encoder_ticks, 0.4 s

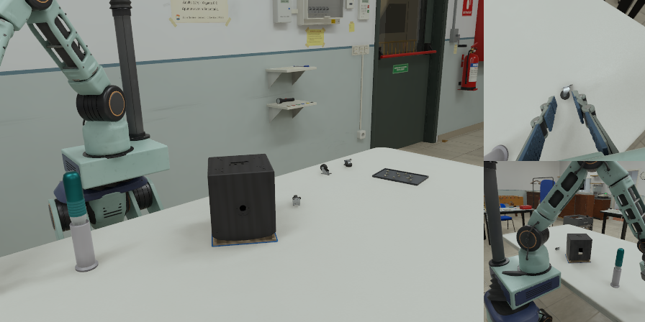R joints 55 30 1 115 40 16 -62, 389 -408 823, 36 -19 -91, -47 -88 0, 37. Torso joints 280. Base. Camera 1262 -368 1216, -79 55 -28, 58 81 -5
2669,2395,2057,3358,2498,2229,1338,37,280,0,0,2048

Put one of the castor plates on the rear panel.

2678,2411,2070,3354,2505,2215,1328,37,280,0,0,2048
